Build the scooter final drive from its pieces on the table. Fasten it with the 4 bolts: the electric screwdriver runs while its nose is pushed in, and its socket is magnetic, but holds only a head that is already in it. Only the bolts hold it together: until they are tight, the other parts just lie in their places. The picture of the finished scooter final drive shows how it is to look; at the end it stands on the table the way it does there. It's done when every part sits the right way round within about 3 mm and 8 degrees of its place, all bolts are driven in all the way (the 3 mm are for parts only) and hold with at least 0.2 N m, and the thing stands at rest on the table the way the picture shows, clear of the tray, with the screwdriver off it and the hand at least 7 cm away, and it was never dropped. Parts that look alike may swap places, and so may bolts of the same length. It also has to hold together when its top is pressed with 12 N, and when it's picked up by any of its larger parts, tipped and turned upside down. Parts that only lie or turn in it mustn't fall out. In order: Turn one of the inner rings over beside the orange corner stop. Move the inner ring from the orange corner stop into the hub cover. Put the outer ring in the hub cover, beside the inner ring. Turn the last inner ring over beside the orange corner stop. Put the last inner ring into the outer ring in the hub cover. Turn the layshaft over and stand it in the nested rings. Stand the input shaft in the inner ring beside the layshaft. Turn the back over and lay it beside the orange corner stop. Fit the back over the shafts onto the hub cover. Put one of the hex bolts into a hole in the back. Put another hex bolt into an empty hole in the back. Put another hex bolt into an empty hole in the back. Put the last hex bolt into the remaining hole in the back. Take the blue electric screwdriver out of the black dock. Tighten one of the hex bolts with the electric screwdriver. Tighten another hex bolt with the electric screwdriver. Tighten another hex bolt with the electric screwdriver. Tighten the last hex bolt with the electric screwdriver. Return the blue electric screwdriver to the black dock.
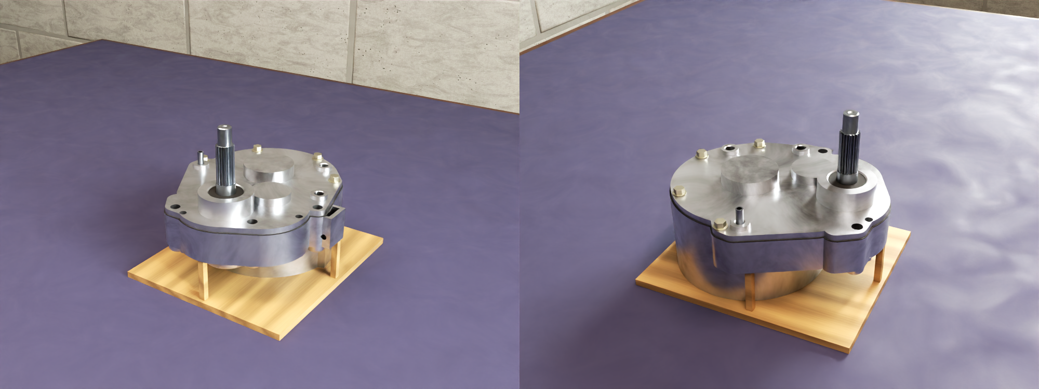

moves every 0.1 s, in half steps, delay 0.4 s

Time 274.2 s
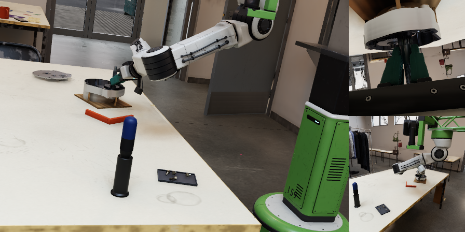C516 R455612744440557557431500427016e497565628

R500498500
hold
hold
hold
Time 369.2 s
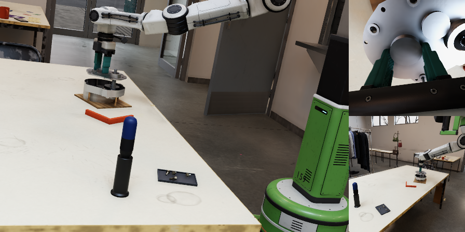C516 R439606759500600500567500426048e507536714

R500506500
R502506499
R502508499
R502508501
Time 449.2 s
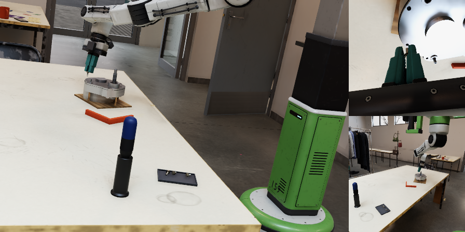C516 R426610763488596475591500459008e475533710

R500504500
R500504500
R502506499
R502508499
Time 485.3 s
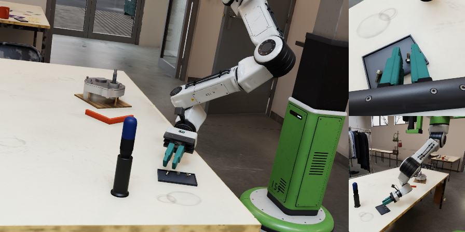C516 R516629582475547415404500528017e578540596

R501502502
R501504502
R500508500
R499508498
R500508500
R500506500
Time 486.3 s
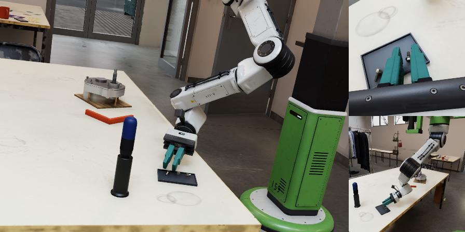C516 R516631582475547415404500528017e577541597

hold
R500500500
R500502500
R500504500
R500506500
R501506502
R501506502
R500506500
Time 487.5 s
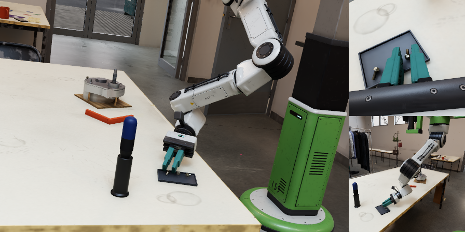C516 R516633582475547415404500528017e577543597

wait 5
R501500502500500500497
hold
hold
R500500500500500500508
hold
R500500500500500500497
hold
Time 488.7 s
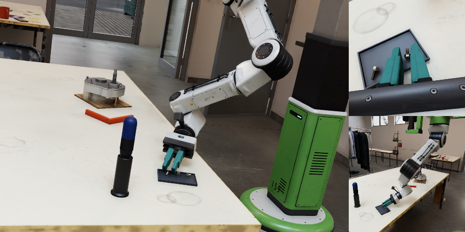C516 R516633582475547415404500528017e577543598

hold
R500500500500500500508
R500500500500500500497
hold
hold
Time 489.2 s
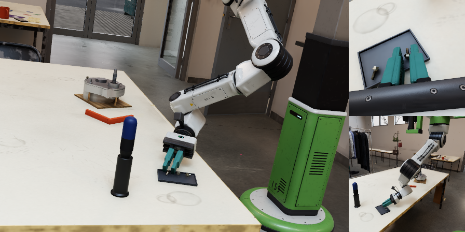C516 R516633582475547415404500528015e577543598

R500500500500500500497
hold
R500500500500500500497
hold
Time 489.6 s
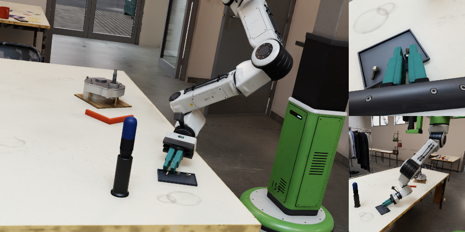C516 R516633582475547415404500528013e577543598

R500500500500500500497
hold
hold
hold
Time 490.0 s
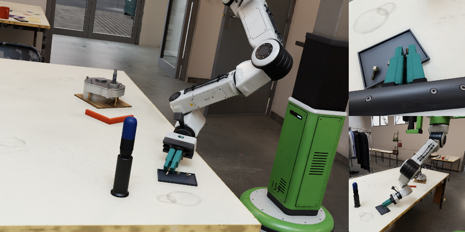C516 R516633582475546415404500528010e577543598

hold
hold
hold
hold
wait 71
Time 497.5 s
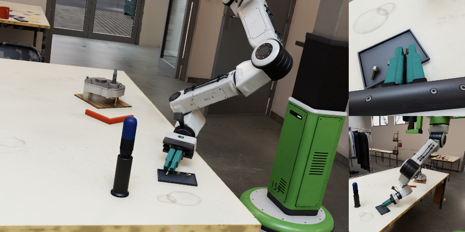C516 R516633582475546415404500528008e577543598

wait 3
R501494502
R499484502
R494468508502502499500
R489450513504502499500
R486434523506502498500
R479420535508504498500
R474414547510506497500
R468418557513508496500
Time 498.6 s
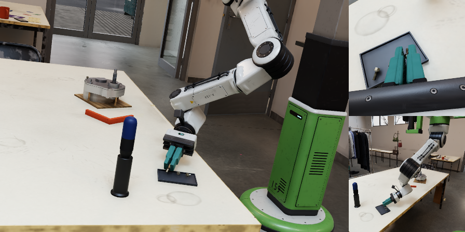C516 R515630583475547415404500529008e577541597

R462428565515510494500e482474487
R456440573515510494500
R452454580517512493500
R447466586519512493500
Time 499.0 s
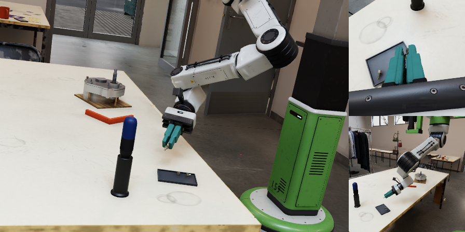C516 R511614590473552419405500531008e577532592

R447474590521512492500
R446480594520512490500e434538508
R449484598520514490500
R447488600520514490500
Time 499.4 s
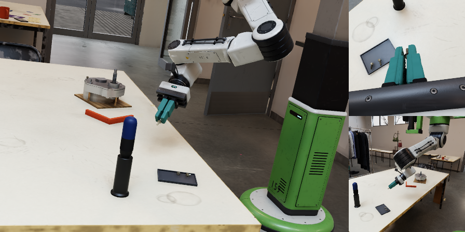C516 R501601607470564429408500539008e567530590

R447490600520512490500
R445492599520512488500e381514519
R443494598520514488500e359478517
R441496598520514488500e355458523
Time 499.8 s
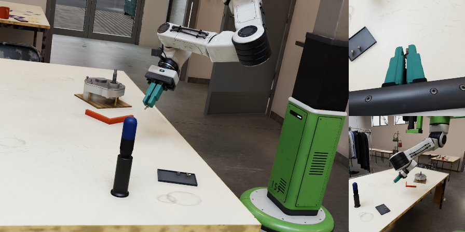C516 R490597627469575442412500548008e552538593

R445498599520514488500e364452533
R448498596519514486500e380458538
R448498594519512486500
R448500594519512486500
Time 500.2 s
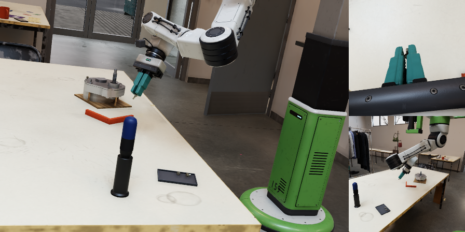C516 R480595645470584455416500555008e533539596

R446504596518514484500
R447504598518514484500
R445504599518514484500
R447506598518514484500
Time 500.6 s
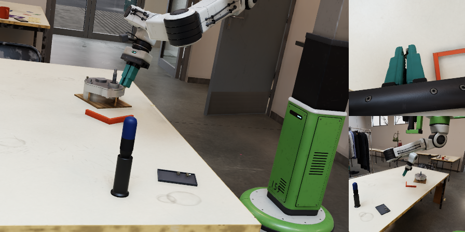C516 R468595668476593471422500563008e504533607

R446508596516514485500
R448508596516512485500
R450510595516512485500
R450512595516514483500e456504579
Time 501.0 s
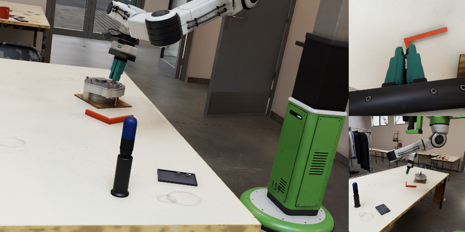C516 R456596688486598485429501571008e491537621

R448514596514514484500
R448514596514512484500
R450518595514512484500
R450522593514514484500
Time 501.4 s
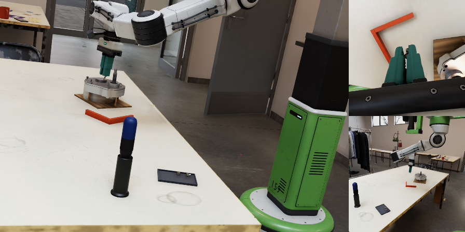C516 R447597706495600496435500576008e484539633

R452526588512512484500
R458526579511510487500
R466522562509508489500
R476516540507506494500
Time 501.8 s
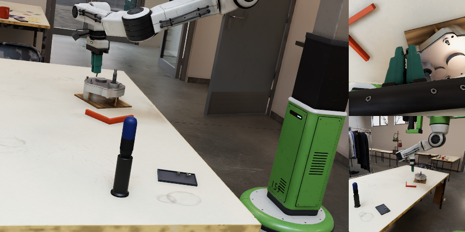C516 R437601726509599505442501582008e475539653

R486510523503504497500
R492504509
hold
hold
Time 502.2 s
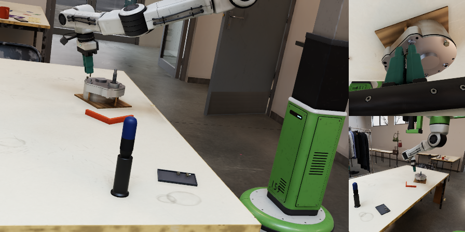C516 R428606744522597512450501586008e471538678

hold
hold
hold
hold
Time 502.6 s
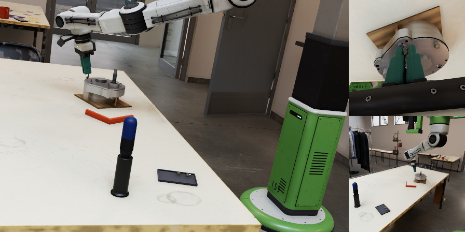C516 R426607746523597513451500587008e471538680

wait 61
R502500499
R502502499
R500506500
R500508500
R500510500499500502500
R500510500
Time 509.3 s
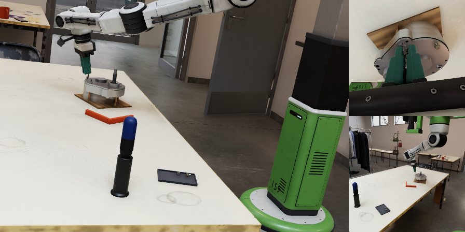C516 R426607746522597513451500587008e471538680

R500512500
R500512500
R500510500
R502508499
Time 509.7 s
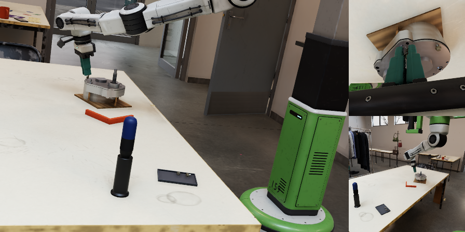C516 R426609746522597512451500587008e471539681

R502508501
R501506502
R501504502
R501504502
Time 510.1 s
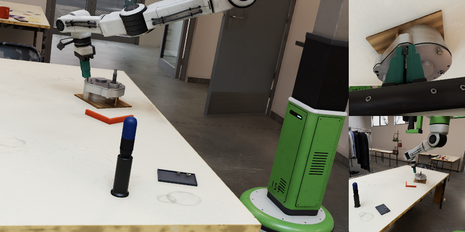C516 R426611746521597512451500587008e472539681

R502506499
R500506500
R499504498
R500504500
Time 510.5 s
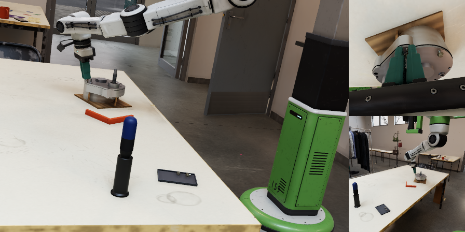C516 R426613746522597512451500587008e472540682

R500506500499500502500
hold
R500502500500500500500
hold
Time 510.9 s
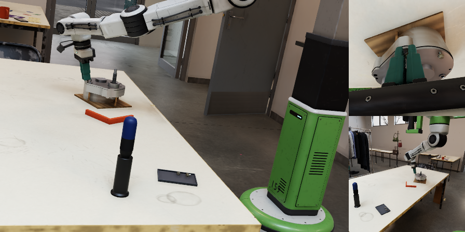C516 R427614746522597512451500587008e472540682

hold
R500500500
hold
hold
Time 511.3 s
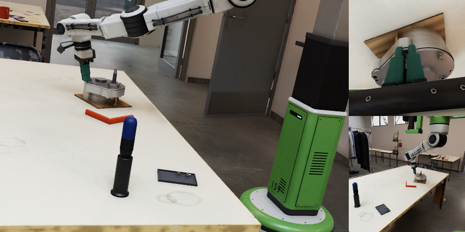C516 R426615746521597512451500587008e472541683

hold
R500500500500500500506
hold
hold
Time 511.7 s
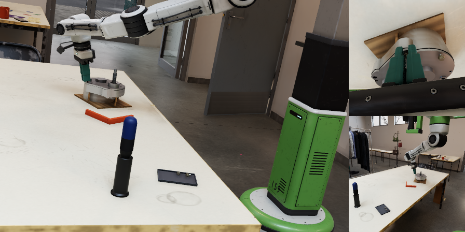C516 R426615746521597512451500587008e472541683

hold
hold
hold
R502498499
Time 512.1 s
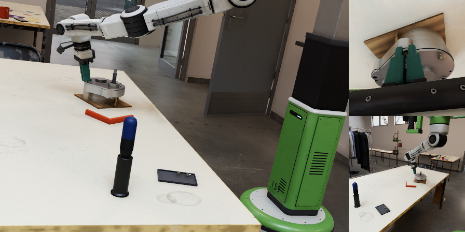C516 R426615746521597512451500587008e472541683

R502494499
R502488499
R498478499
R496470499500500500526
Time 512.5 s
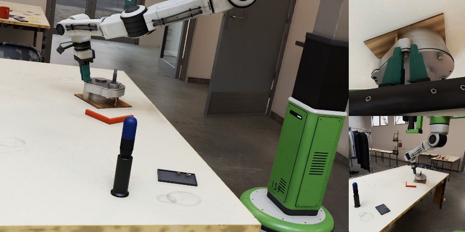C516 R426615746521597512451500587014e472541683

R495466497
R498470499
R497474497
R498480499
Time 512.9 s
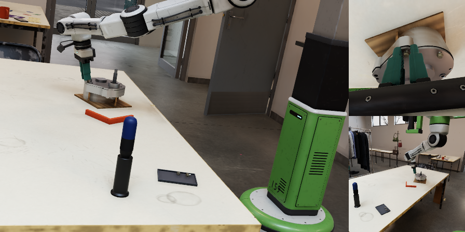C516 R426612746521597512451500587014e471539681

hold
hold
hold
hold
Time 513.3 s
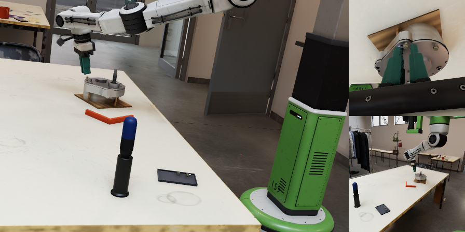C516 R425607745521597512451500587014e471538680

hold
hold
hold
hold
